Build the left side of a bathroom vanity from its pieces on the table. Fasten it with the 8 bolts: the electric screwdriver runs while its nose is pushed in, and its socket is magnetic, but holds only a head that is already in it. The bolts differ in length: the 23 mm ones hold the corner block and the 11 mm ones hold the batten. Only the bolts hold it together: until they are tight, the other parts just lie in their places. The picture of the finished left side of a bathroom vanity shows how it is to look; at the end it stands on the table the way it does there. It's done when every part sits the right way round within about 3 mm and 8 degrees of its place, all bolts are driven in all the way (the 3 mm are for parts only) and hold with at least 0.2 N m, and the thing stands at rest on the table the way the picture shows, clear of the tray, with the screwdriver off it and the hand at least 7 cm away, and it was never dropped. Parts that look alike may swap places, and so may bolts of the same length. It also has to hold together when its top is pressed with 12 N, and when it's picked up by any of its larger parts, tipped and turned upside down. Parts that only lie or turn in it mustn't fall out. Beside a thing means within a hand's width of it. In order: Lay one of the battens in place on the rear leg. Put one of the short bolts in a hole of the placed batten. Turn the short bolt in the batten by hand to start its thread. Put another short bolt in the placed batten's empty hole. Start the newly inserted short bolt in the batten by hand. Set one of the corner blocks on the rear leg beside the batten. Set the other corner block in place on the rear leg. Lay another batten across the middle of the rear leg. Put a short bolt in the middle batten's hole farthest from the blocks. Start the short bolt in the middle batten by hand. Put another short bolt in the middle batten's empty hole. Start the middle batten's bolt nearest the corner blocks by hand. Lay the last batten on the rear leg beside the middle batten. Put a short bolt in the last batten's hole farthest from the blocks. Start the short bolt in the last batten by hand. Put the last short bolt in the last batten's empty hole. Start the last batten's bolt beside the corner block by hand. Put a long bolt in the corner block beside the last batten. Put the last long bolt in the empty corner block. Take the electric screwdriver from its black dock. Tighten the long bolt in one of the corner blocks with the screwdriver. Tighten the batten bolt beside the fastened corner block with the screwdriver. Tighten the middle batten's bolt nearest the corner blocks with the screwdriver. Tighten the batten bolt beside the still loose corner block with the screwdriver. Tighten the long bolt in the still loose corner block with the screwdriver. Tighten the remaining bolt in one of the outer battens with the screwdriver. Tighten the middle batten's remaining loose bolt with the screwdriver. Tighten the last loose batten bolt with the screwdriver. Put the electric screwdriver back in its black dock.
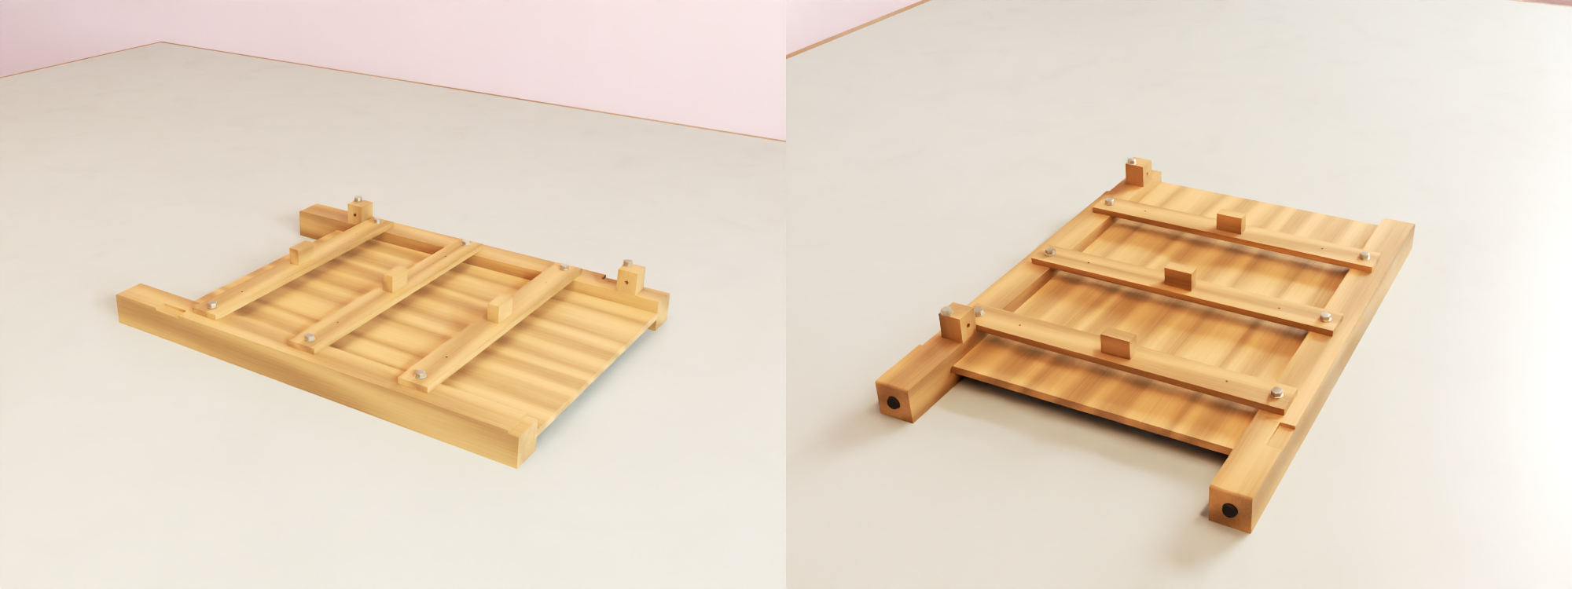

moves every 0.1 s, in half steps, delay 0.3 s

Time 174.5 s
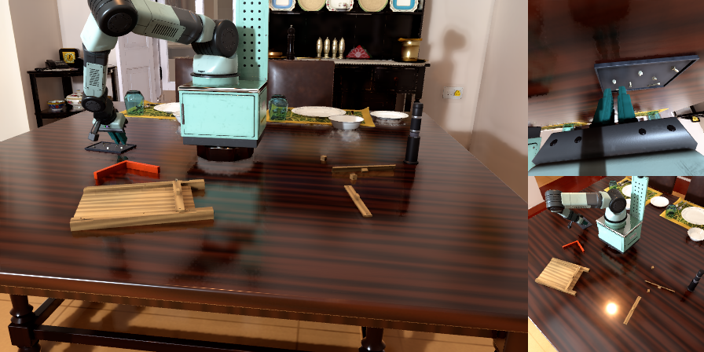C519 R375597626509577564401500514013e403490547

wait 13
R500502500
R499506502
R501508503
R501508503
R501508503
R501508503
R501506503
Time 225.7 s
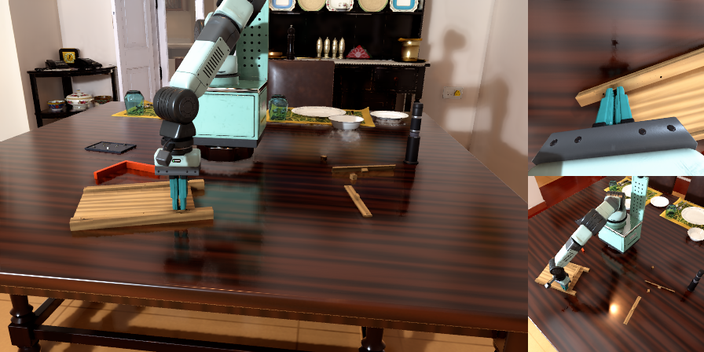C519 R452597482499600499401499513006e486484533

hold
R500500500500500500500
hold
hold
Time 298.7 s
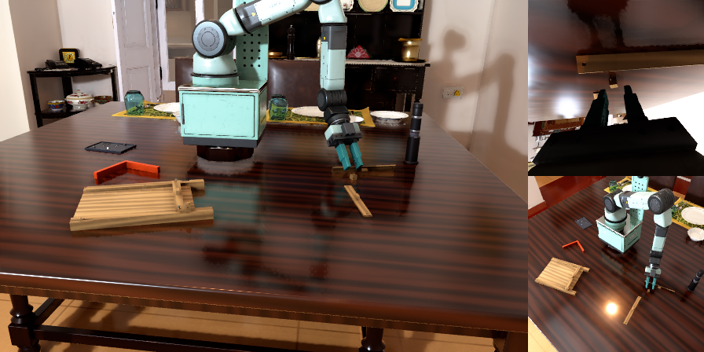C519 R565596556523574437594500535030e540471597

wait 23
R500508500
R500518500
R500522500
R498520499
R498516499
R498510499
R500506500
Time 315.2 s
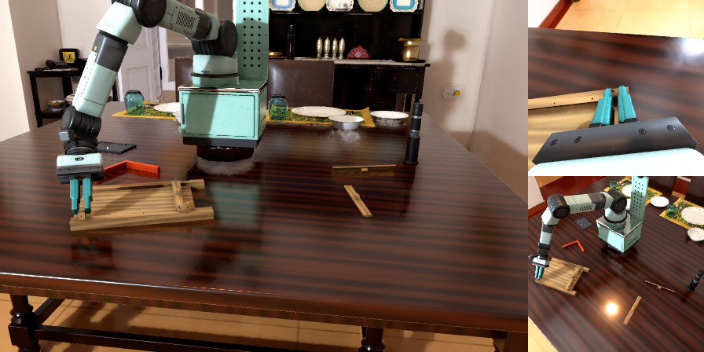C519 R400595470520567428404500473013e423486536

hold
hold
hold
hold
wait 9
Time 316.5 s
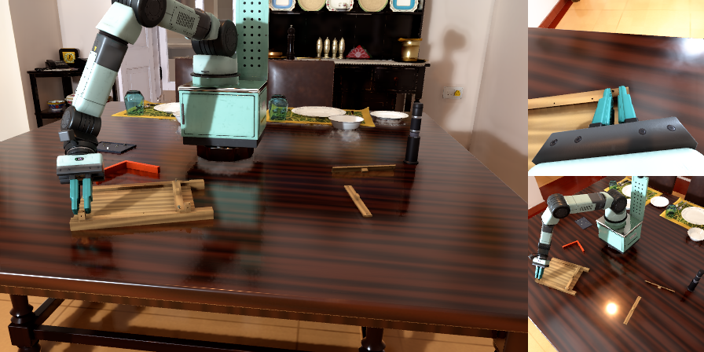C519 R400595470520567428404500473013e423486536

hold
hold
R500500500500500500515
R500500500500500500511
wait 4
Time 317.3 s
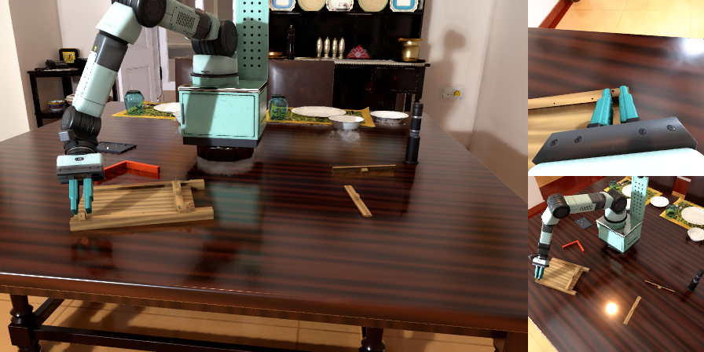C519 R400595470520567428404500473028e423486536

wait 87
R502492501
R508470506503500499500
R525452509507500500500
R553444514517502499500
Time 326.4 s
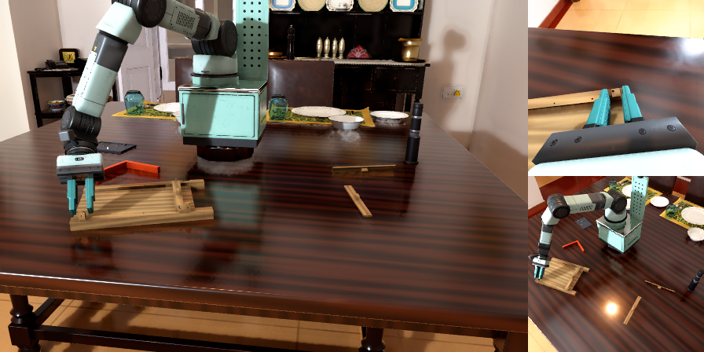C519 R401594470520567428404500473024e423485536

R579452519524502499500
R595458523524502499500
R600470526522502500500
R599478528519502501500
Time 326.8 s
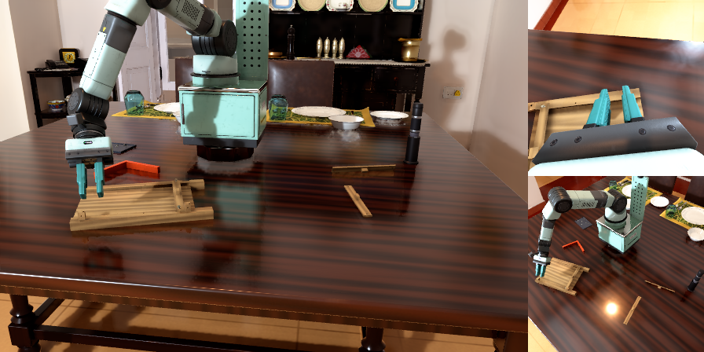C519 R413583474520575437403504474024e432471538

R602480527516502501503
R603482523514502500500
R605486520513502502500
R606488521512502501495
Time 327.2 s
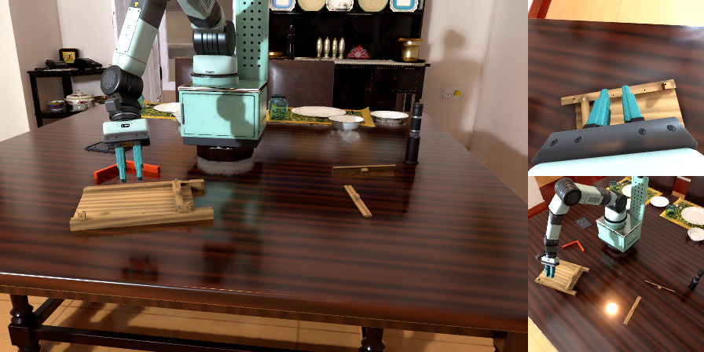C519 R432578479518582446403506477024e447458541

R604490524512502501500
R605492527512502501500
R606494528509502501505
R604498528509502501515
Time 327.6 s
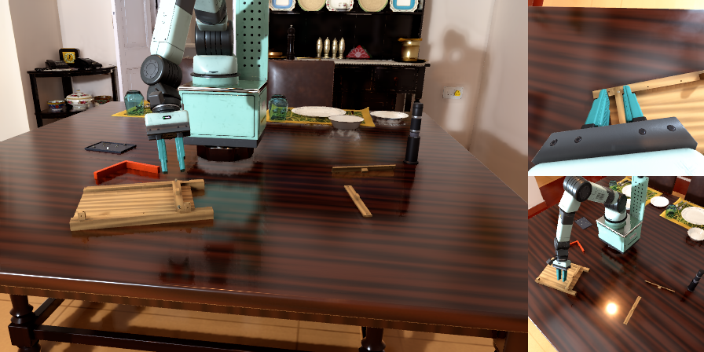C519 R455575484517587453403507479027e460452545

R604500528509502501500
R602500527506502502500
R606500528506502502485
R605502530506504502500
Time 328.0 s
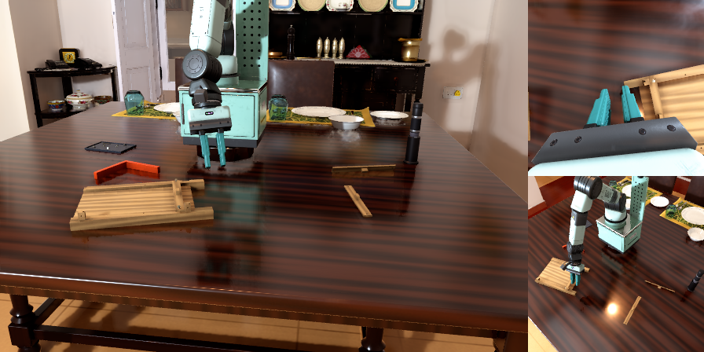C519 R477575490515590459402508481037e473448550

R606504528506504502500
R602508527505502503500
R602510527503502502500
R601512525503504502500
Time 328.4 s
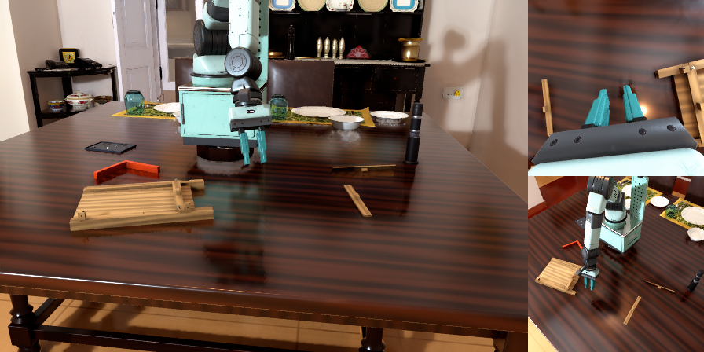C519 R500575497513592463402507484022e487448555

R603514523503504502500
R601518525503504502500
R603522526503504502500
R599526521502504504500
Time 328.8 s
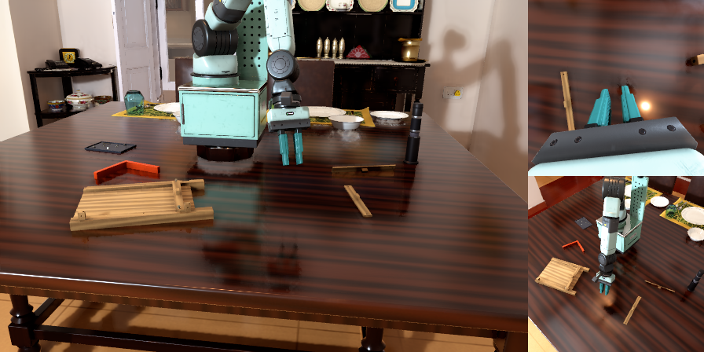C519 R522578502510593465401506487022e501451559

R596528518501504503500
R595532523498506503500
R587538522498506503500
R573548517498504503500
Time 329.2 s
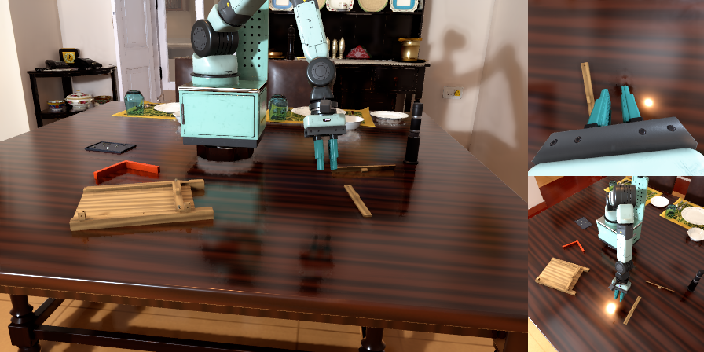C519 R544583508507594466401503490022e513459562

R548552511496504502500e553558521
R524546507
R512534503
R503516499500500500500
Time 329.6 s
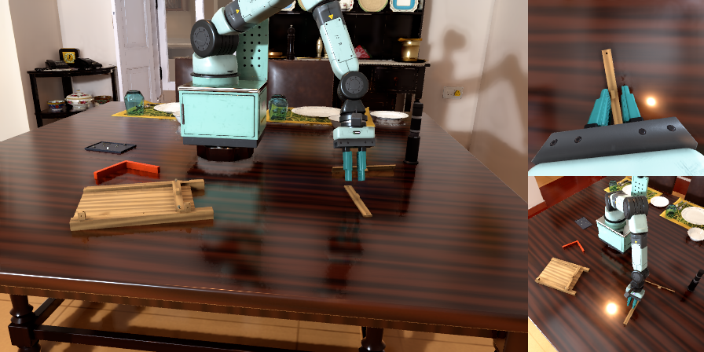C519 R559593511503593464400500494022e525471566

hold
hold
hold
hold
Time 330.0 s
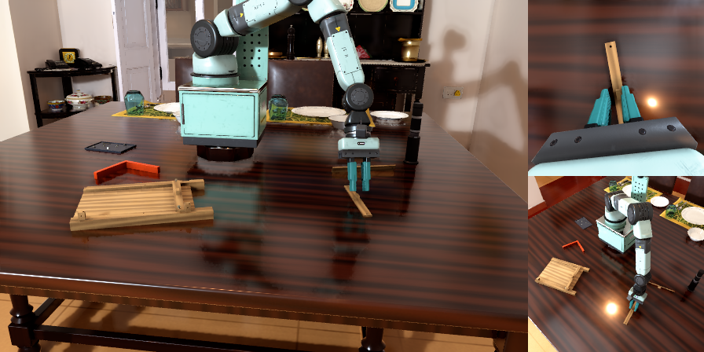C519 R560597512503593464400501494022e528475567

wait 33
R497504501
R497512501
R496516502
R497512501
R497508501
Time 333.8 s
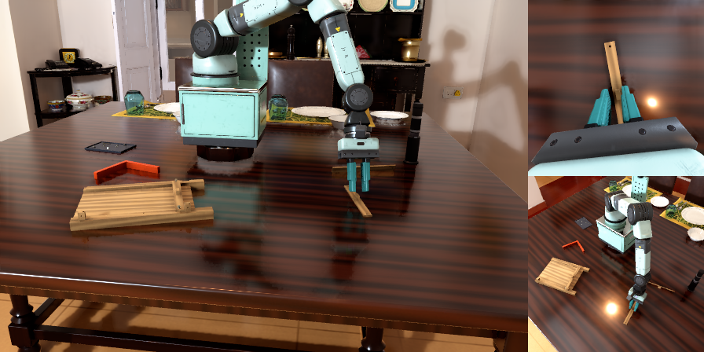C519 R560598512503593464400500494022e528476567

R500506500
R500506500
hold
hold
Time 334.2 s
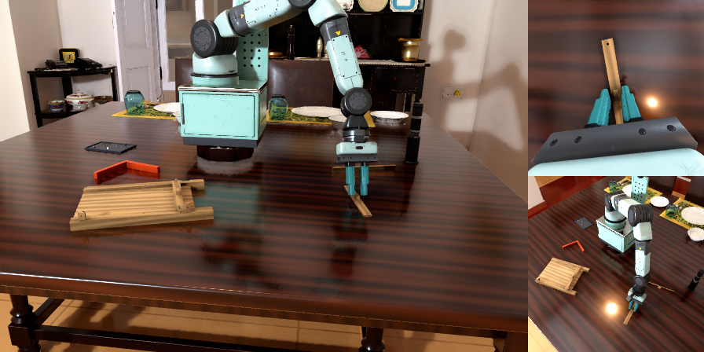C519 R560600512503593464400501494022e529477567

R500500500500500500478
hold
hold
hold
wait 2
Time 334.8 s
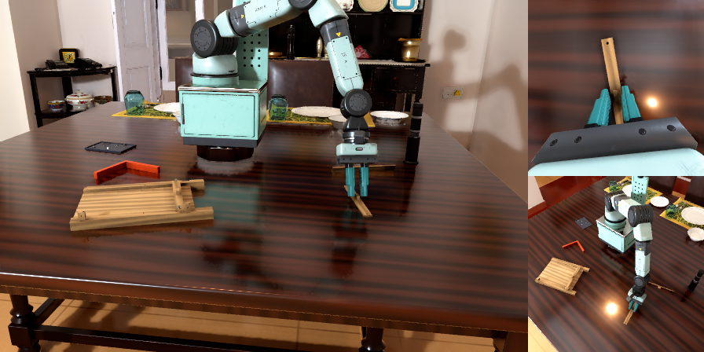C519 R560601512503593464400501494014e529477567

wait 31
R499498502
R496480502500504500500
R490456501501510498500
R473448501506528492500
R452452499509548487500
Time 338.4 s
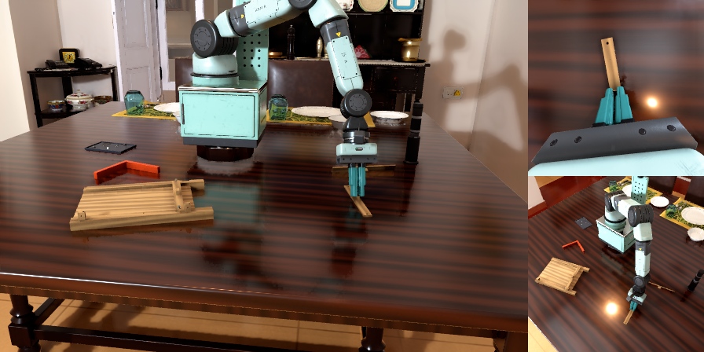C519 R559600512503593464400500494007e529476567

R435460497513558484500
R424468495513560484500
R413472490512562486500
R402474488512562489500
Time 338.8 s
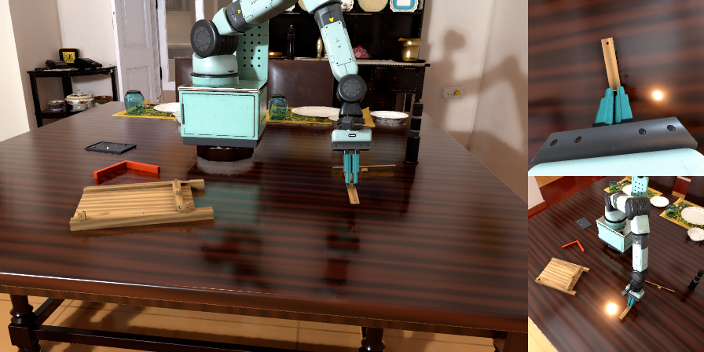C519 R552590512501595468402507520007e521465565

R397480489512560489500
R391484490511558491500
R389486490512556493500e435476476
R389488490512556493500
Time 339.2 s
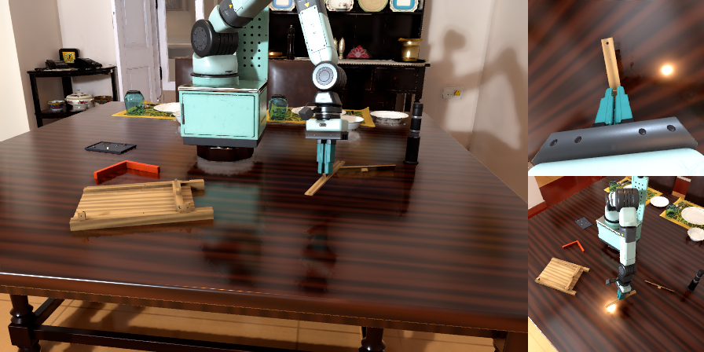C519 R532584510498597477423513562007e507457559

R391490490511554495500
R391490490509552497500
R390492492511552498500
R389496493511554498500
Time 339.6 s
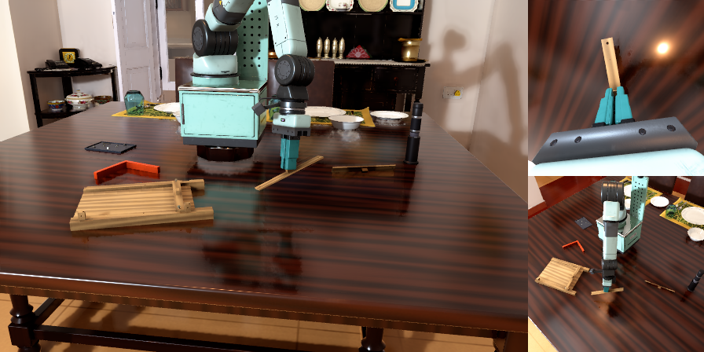C519 R508581508496599487456510589007e492452553

R389500493510554499500
R389502493511554502500
R390506489512556503500
R391508487511558505500e459522475
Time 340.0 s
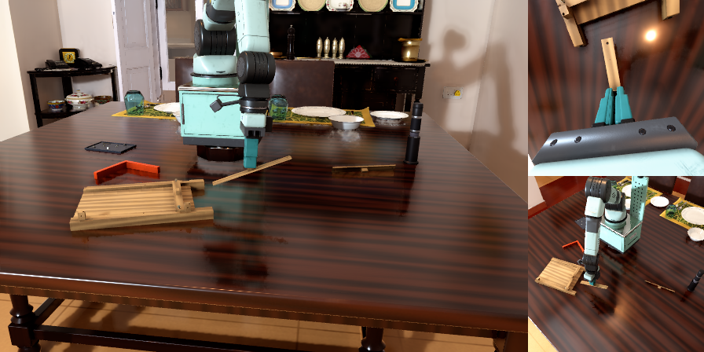C519 R485580506494600496495503600007e478451548

R391508487511560505500
R396508490512560508500
R402510492512560511500
R409514492514562512500
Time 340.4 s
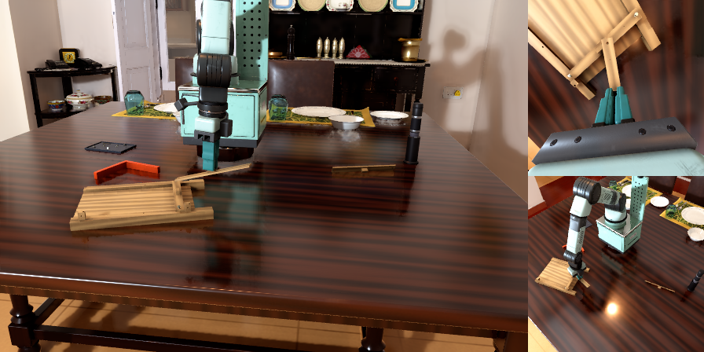C519 R461581503492599508537496593007e468456543

R419518492513562513500
R431520495513560516500e494558469
R442524497512558518500
R447532496512556518500
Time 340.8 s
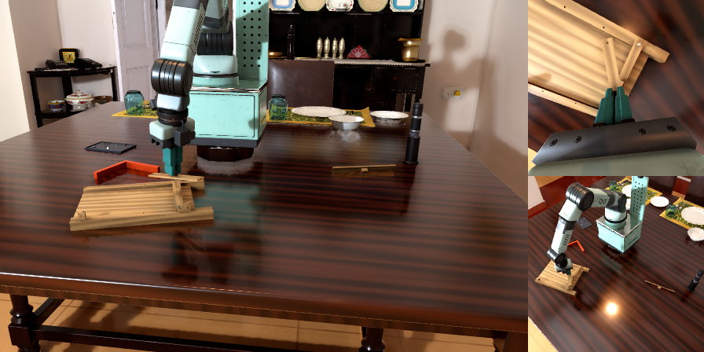C519 R440583501492597521575492565007e462465537

R463538497510540514500
R481540499504520508500
R496528499501506503500
R498510499500502500500
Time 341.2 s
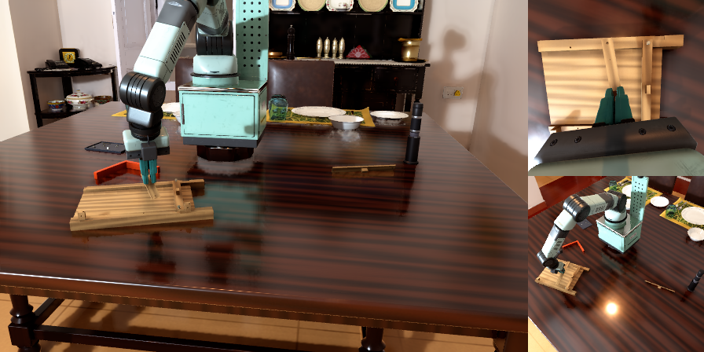C519 R428589500491594534596499528007e460478531

hold
hold
hold
hold
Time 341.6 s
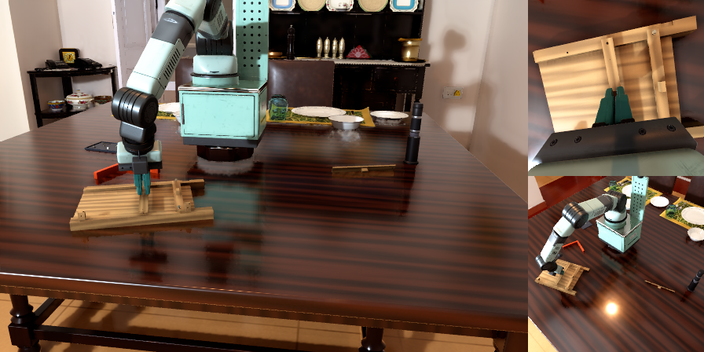C519 R426594500491593535597500523007e460482530

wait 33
R501502503
R499504504
R501504503
R499504502
R500504500
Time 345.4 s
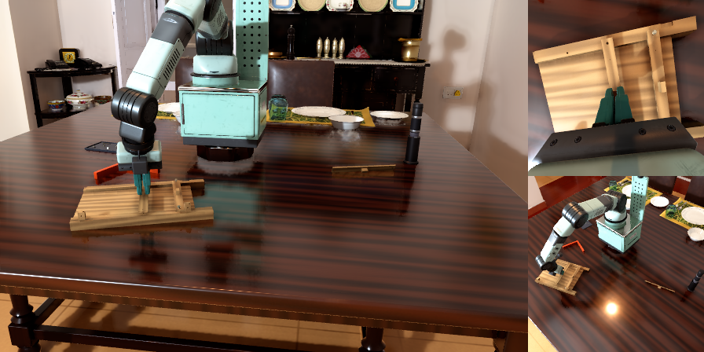C519 R426594500491593535597500523007e460482530

hold
R500502500
R500502500
R500504500
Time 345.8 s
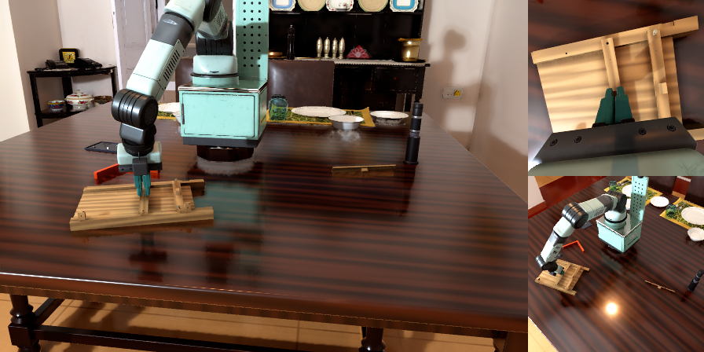C519 R426595500492593535597500523007e459482529

hold
R500500500
hold
hold
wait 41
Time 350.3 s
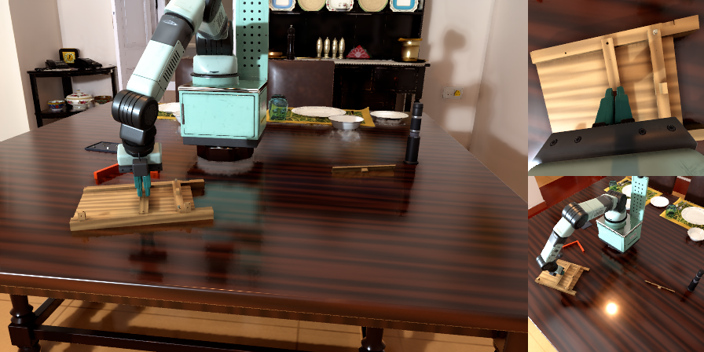C519 R426595500491593535597500523007e459482529

hold
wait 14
R500500500500500500514
R500500500500500500510
hold
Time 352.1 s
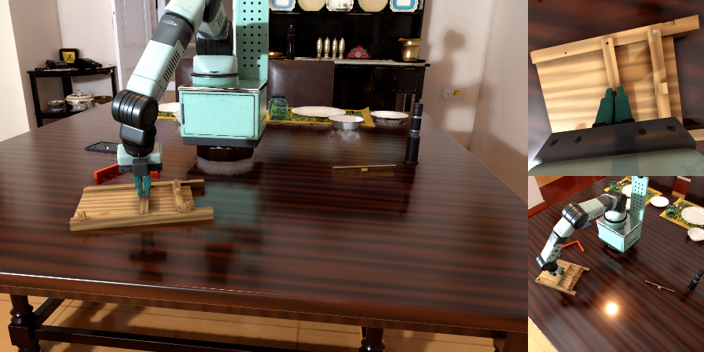C519 R426595500491593535597500523007e459482529

hold
hold
hold
hold
